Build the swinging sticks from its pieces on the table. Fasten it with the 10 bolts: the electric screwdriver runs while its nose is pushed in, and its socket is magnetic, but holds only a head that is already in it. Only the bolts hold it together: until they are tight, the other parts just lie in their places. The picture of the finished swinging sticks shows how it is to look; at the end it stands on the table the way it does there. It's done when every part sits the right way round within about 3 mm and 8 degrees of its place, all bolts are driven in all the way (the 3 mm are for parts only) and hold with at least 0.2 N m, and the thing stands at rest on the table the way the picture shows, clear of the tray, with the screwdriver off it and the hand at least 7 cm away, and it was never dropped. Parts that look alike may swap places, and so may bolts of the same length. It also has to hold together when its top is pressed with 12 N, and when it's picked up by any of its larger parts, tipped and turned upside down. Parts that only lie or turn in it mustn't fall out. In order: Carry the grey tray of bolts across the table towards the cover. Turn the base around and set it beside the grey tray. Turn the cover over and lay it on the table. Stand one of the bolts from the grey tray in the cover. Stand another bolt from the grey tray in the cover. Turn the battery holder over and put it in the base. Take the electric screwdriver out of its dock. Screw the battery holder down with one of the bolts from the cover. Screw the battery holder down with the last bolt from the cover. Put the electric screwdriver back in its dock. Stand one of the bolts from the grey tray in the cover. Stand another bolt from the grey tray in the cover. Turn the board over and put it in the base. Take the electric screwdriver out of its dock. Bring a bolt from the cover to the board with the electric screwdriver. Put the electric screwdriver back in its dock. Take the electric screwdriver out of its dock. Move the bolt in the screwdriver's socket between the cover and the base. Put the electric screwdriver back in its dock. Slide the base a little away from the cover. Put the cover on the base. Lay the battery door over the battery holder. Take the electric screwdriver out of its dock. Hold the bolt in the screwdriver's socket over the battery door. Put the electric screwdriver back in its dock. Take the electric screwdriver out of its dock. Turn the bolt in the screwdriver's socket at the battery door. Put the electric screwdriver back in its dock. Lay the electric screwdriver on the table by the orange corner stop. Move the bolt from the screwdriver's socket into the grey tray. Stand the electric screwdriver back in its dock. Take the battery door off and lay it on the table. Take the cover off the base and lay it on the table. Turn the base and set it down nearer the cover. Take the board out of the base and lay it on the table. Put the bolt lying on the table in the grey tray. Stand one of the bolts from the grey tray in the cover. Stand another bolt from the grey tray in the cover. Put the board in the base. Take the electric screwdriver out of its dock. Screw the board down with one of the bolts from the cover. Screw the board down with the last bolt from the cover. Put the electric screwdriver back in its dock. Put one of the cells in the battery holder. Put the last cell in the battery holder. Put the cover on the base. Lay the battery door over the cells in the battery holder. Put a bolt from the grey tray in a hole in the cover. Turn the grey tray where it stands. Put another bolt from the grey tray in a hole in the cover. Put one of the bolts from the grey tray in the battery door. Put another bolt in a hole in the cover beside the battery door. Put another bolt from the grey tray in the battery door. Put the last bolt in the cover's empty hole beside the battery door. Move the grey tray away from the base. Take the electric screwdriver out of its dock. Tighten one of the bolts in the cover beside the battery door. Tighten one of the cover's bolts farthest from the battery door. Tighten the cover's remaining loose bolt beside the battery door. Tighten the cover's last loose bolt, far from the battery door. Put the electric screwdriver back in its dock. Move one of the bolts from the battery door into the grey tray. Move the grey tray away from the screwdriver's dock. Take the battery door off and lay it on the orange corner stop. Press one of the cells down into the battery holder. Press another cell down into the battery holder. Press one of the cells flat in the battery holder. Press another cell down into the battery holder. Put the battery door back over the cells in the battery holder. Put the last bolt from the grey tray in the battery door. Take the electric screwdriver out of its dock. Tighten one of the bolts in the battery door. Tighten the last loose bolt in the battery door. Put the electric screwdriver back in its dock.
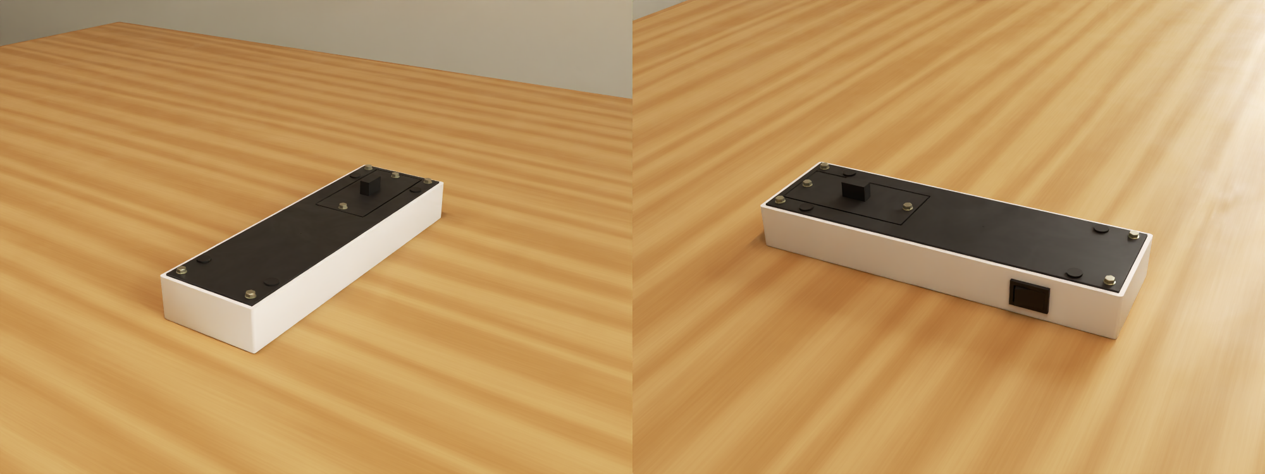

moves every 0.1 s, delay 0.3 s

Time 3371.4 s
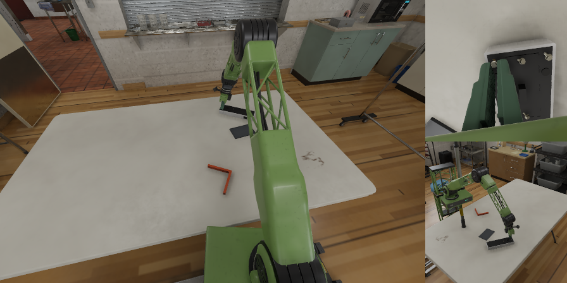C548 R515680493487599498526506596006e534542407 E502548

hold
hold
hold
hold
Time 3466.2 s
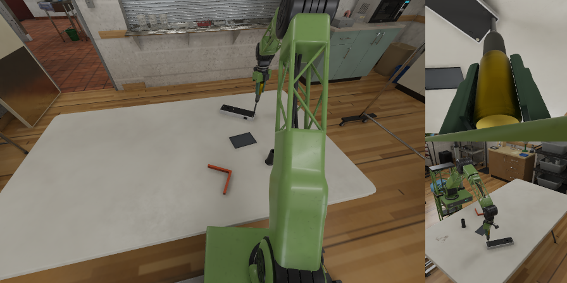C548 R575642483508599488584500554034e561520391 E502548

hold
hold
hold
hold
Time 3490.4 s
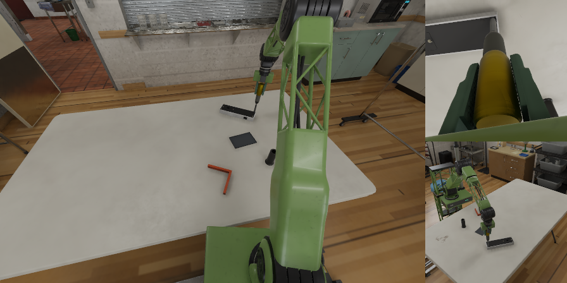C548 R573644483495599484597501474034e565523393 E502548

hold
hold
R500504499500502500500
hold
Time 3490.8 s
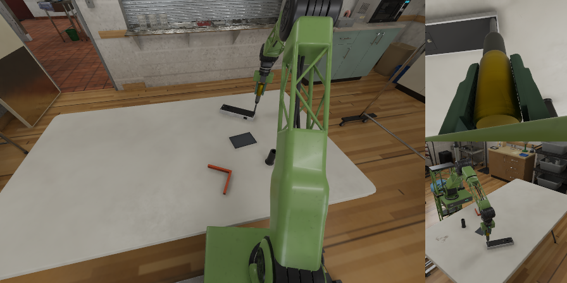C548 R573644483495599484597501475034e565523393 E502548

hold
hold
hold
hold
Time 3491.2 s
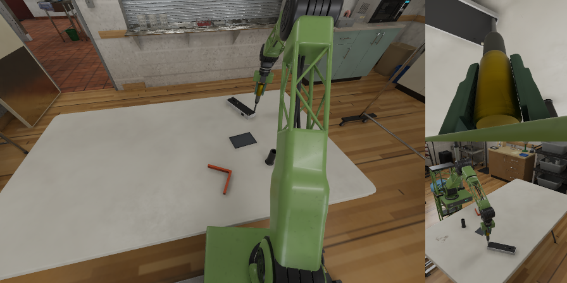C548 R573644483495599485597501475034e565522393 E502548

hold
hold
hold
hold
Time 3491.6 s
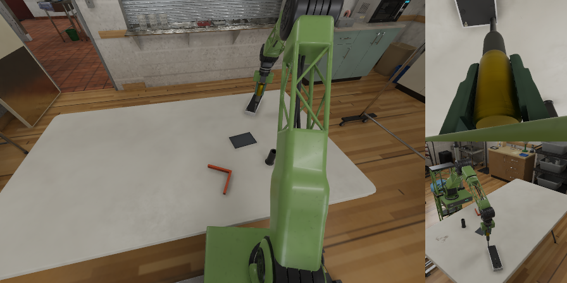C548 R573644483496599486597501475034e565522393 E502548

hold
hold
R498505500
hold
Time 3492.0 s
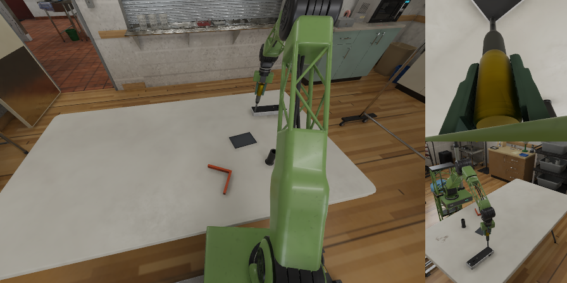C548 R574644483497599485597499475034e564522393 E502548

R497505500
hold
hold
hold
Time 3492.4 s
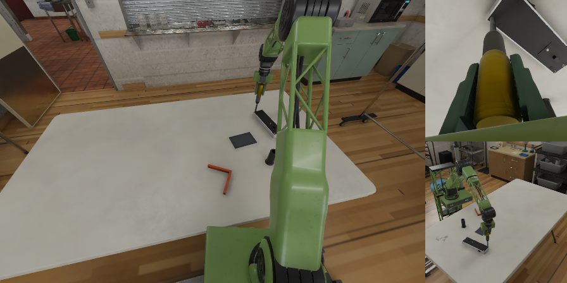C548 R574644483498599483597498475034e564523393 E502548

hold
hold
hold
hold
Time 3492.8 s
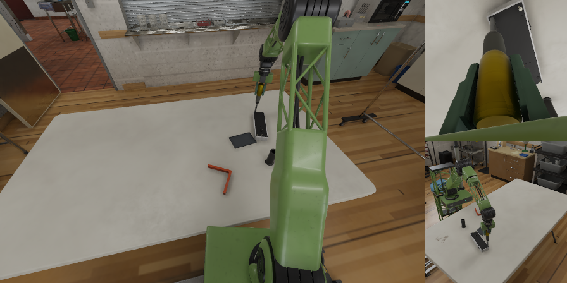C548 R574644483497599483596498474034e564523393 E502548

hold
hold
hold
hold
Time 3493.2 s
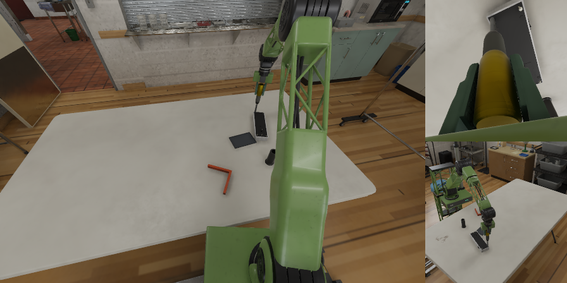C548 R574644483497599483596498474034e564523393 E502548

hold
R498501501
R498497500
R498497500501500501500
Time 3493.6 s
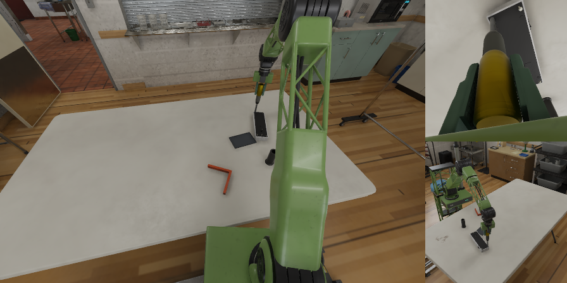C548 R574644483497599483596498474034e564523393 E502548

R496500501500500499500
R496500501499500497500
R496500501499500496500
R495500502499500496500
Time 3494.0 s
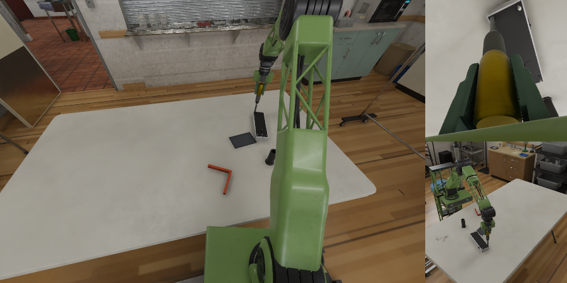C548 R573643482497599484596499474034e564522392 E502548

R493500503498500494500
R491501504497500493500
R491502504497500494500
R491502504498500495500
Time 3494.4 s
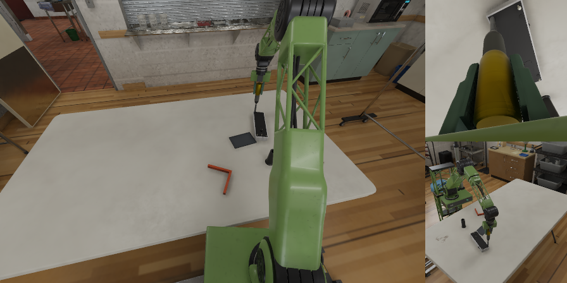C548 R571643483504598482596492474034e561523393 E502548

R491502505498500494500
R491502505497500494500
R491502505498500494500
R492502503499500494500
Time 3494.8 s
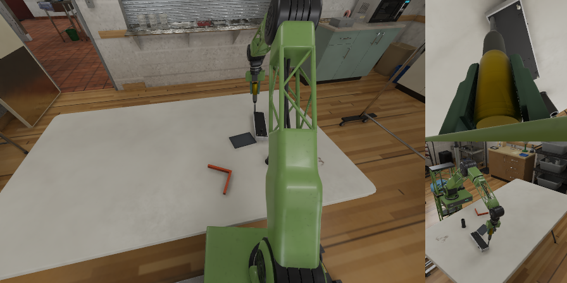C548 R567644485514596477595480474034e555526397 E502548

R492503503498500494500
R492503504498499494500
R493504504497499494500
R493504504498500493500
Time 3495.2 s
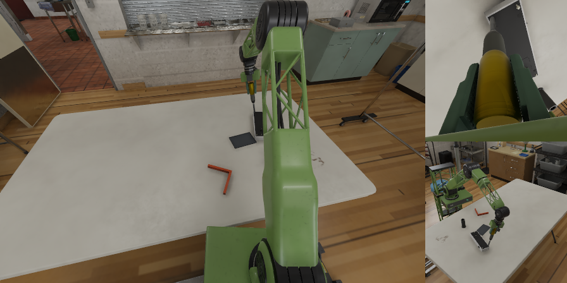C548 R564645486524593473592469475034e549531400 E502548

R492505504498500492500
R492506504497500492500
R493506504497500493500
R493503503498499495500
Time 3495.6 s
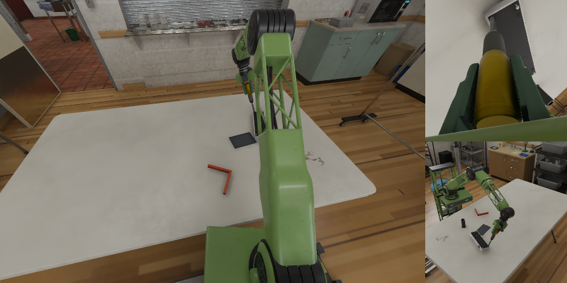C548 R560646488533589468588459477034e544536404 E502548

R494499501499500497500
R499493499500500501500
R503488497502500504500
R508482495504500508500
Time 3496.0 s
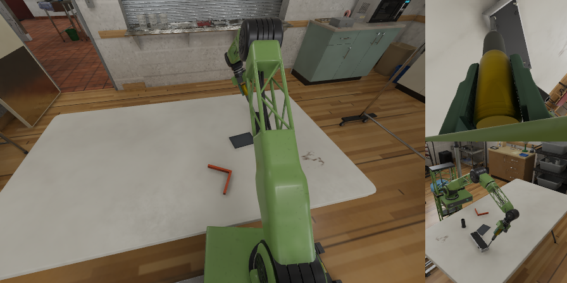C548 R557648489542583465583449479034e538542407 E502548

R511477494505500512500
R512478495505500512500
R510483496504500510500
R505490498502500506500
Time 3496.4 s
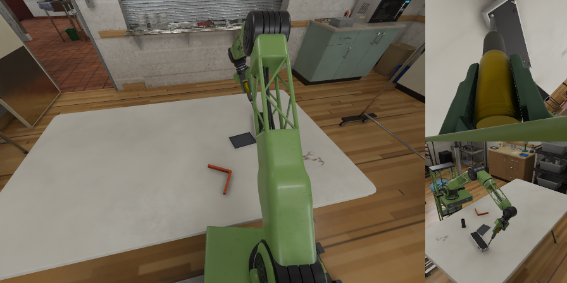C548 R559642488535588468588457478034e541537404 E502548

R502494499
R500497500
R501498500500500500500
hold
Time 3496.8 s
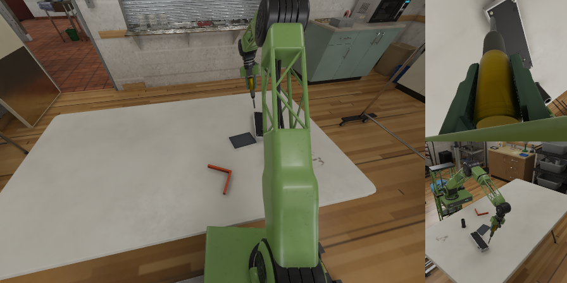C548 R562636486523593473592470476034e548528398 E502548

hold
hold
hold
hold
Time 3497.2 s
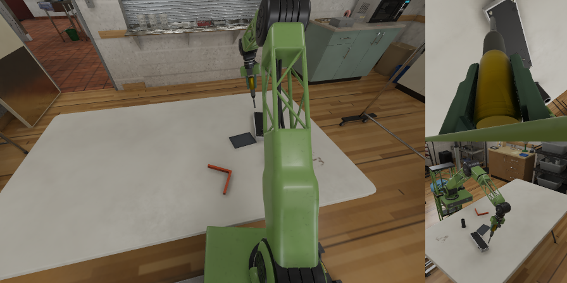C548 R563635486523593473592470476034e548527397 E502548

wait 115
R500499494500495501500
R500499487499489503500
R500498479498484505500
R501499474498480507500
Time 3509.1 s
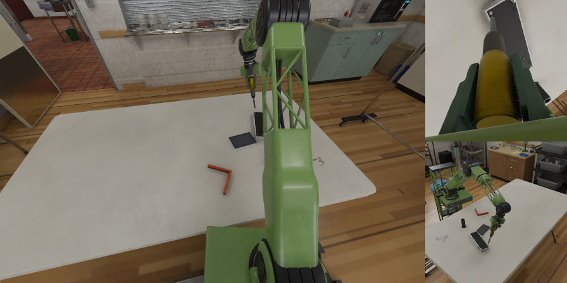C548 R563635486523593473593470477034e548527397 E502548

R503497471498477507500
R504497470498476507500
R502499470497475506500
R501498469497475506500
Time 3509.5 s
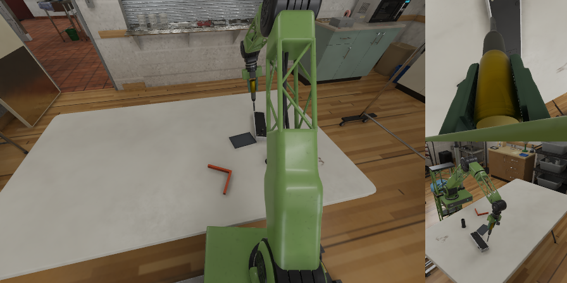C548 R563635476522595478598478503034e549519391 E502548

R501498469498475506500
R503499469499475506500
R503498470498475505500
R502498470498475504500
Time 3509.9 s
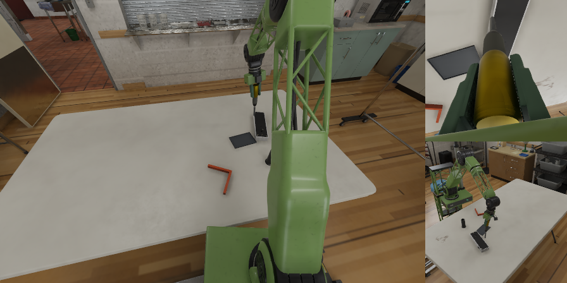C548 R564635462521596483590488541034e550508380 E502548

R502499470499475504500
R502498470499474504500
R503498471499474504500
R503498470499475504500
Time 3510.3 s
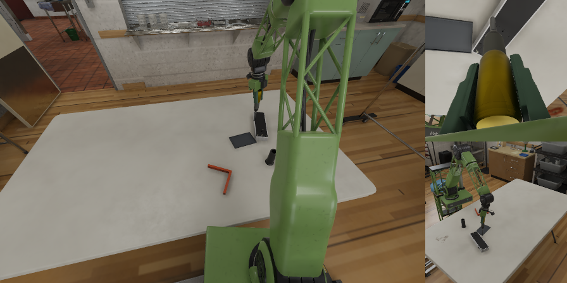C548 R565635449519598490568494573034e552499369 E502548

R503497471499476503500
R503497475499479502500
R502498481499484501500
R501499487500489501500
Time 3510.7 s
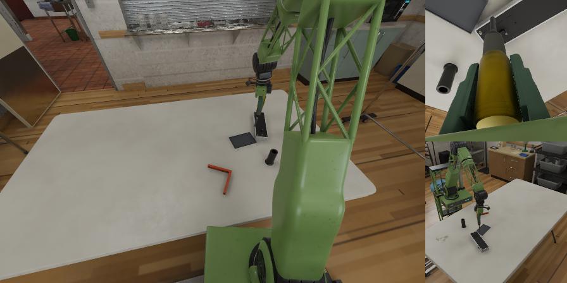C548 R567635435517599496535498594034e553491358 E502548

R500499492500494501500
R501499496
R501499499500499500500
hold
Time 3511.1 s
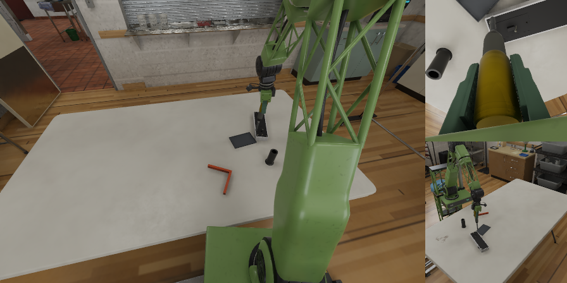C548 R568635428516599500513498599034e554486351 E502548

hold
hold
hold
hold
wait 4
